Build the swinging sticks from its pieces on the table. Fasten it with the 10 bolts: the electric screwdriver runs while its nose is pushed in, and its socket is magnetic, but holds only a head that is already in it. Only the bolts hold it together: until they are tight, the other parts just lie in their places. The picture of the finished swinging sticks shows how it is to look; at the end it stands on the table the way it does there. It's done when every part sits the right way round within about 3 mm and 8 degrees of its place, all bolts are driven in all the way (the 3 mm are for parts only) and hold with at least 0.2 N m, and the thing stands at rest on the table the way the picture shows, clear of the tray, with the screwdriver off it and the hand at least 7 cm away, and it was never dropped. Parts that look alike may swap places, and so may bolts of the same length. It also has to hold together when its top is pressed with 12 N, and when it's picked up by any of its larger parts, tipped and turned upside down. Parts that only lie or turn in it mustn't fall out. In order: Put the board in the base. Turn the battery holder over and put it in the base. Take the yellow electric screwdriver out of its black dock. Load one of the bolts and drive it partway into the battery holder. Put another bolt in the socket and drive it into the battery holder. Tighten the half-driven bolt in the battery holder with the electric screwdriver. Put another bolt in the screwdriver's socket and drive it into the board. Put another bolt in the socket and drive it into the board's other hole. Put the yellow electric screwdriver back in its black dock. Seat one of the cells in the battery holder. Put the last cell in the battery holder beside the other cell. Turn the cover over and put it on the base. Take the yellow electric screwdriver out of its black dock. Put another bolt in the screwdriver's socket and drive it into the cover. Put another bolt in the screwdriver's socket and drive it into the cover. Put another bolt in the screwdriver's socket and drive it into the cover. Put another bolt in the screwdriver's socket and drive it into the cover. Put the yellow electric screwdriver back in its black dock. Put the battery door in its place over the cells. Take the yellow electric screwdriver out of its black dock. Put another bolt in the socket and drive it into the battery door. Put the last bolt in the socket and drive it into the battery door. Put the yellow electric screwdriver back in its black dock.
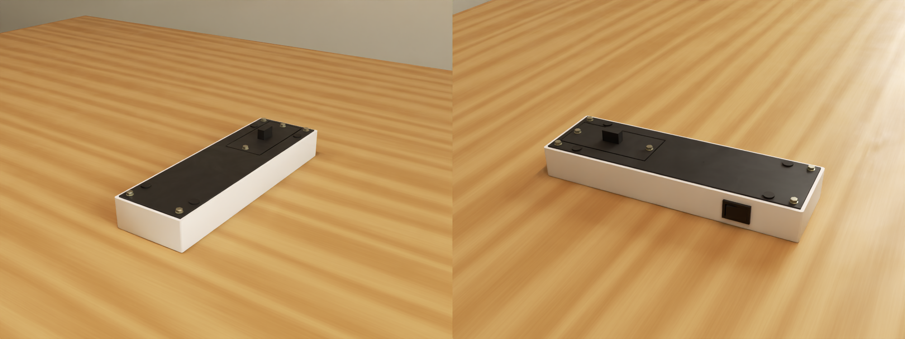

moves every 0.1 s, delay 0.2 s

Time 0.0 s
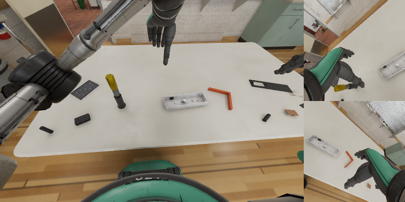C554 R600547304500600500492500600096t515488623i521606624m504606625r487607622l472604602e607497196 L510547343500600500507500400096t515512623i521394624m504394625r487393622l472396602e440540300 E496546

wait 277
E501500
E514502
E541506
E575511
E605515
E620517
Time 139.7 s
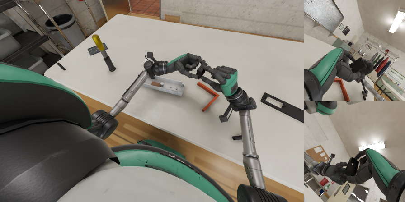C561 R551576321429500570476406475043t515508624i515586625m506545563r489543556l478542551e572597216 L547576325570500429433534434026t514482624i514425625m506456564r490457556l478458552e448596277 E526554

Ri501479498 Lm500500505l501502503
Lr500501505l501501503
Lr500500502
Lr500500502l500500502
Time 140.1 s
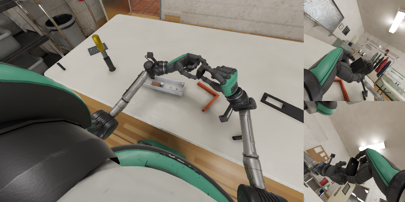C561 R551576321429500570476406475043t515508624i515586625m506545563r489543556l478542551e572597216 L547576325570500429433534434033t515487624i515420625m506457573r490459564l478461557e448596277 E526554

hold
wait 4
L498500502
L495500505
L490500510
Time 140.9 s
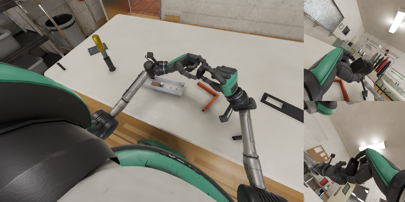C561 R551576321429500570476406475043t515508624i515586625m506545563r489543556l478542551e572597216 L547576325570500429433534434033t515487624i515420625m506457574r490459566l479461559e448596277 E526554

L484500515
L479500520
L476500525
L476500524
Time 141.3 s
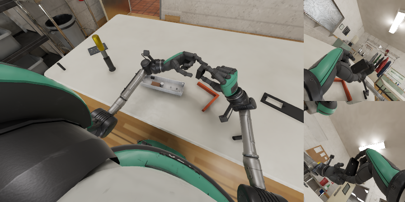C561 R551576321429500570476406475043t515508624i515586625m506545563r489543556l478542551e572597216 L542576329571500429434534434033t515487624i515420625m506457574r490459566l479461559e447595278 E526554

L479500521
L484499515
L489499510
L494499506
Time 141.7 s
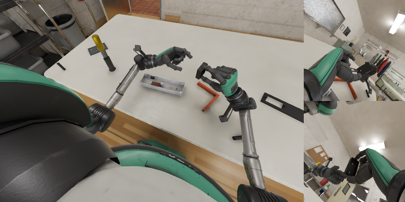C561 R551576321429500570476406475043t515508624i515586625m506545563r489543556l478542551e572597216 L534576339571500429434534434033t515487624i515420625m506457574r490459566l479461559e445593283 E526554

hold
L500500500
hold
hold
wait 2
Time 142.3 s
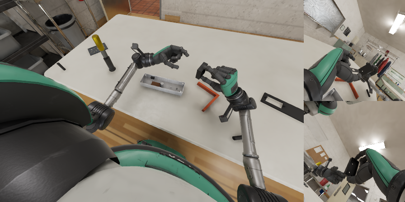C561 R551576321429500570476406475043t515508624i515586625m506545563r489543556l478542551e572597216 L531576341570500429433534434033t515487624i515420625m506457574r490459566l479461559e445592285 E526554

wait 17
Rt501522497
hold
Rt501522498
hold
hold
hold
hold
hold
hold
hold
hold
hold
hold
hold
hold
hold
hold
hold
hold
Rt500522498
hold
hold
Rt501522498
Rt502522498
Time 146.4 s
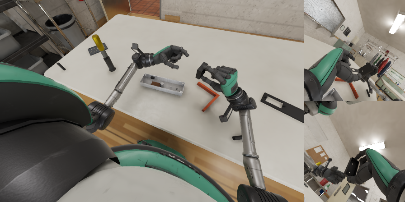C561 R551576321429500570476406475043t514508624i515586625m506545563r489543556l478542551e572597216 L531576341570500429433534434033t515487624i515420625m506457574r490459566l479461559e445592285 E526554

hold
R499500500 L498499501
R498501501498500498500 L495499505
R497503502496500496500 L489496509501500501500
R495505503493499493500 L481492512503500503500
R493507504491499490500 L475485512506500506500
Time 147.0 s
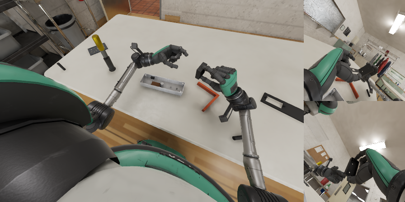C561 R550576321429502570474406477043t514508624i515586625m506545563r489543556l478542551e572597216 L530576342570500429433534434033t515487624i515420625m506457574r490459566l479461559e444592285 E526554

R492508506489499488500e520494496 L471477509509500509500
R491509506488500486500 L469472506511500511500
R491509506487499486500 L468470503512500512500
R491509506487499486500 L468470502512500512500
